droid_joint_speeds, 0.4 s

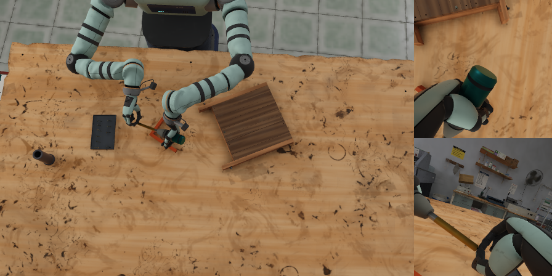R joints 77 45 -40 118 55 -119 137, 646 -106 120, 50 26 -83, 81 -48 34, 0, tips 15 33 90, 16 43 91, 6 37 58. L joints 111 39 -64 73 -134 93 -4, 732 12 147, 78 -48 -41, 29 -31 91, 0, tips 15 -43 99, 19 -44 104, 4 -34 99. Torso joints 82. Base. Camera 1035 175 1466, -25 -1 -97, -5 100 1

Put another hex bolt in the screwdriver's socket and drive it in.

[0.19, -0.16, -0.06, -0.16, 0.40, -0.63, 0.16, 0.99, 0.000, 0.000, 0.000, 0.000, 0.000, 0.000, 0.000, 0.000, 0.000, 0.00, 0.00, 0.00, 0.00, 0.00, 0.00, 0.00, 1.00, 0.000, 0.000, 0.000, 0.000, 0.000, 0.000, 0.000, 0.000, 0.000, 0.000, 0.000, 0.000, 0.000]
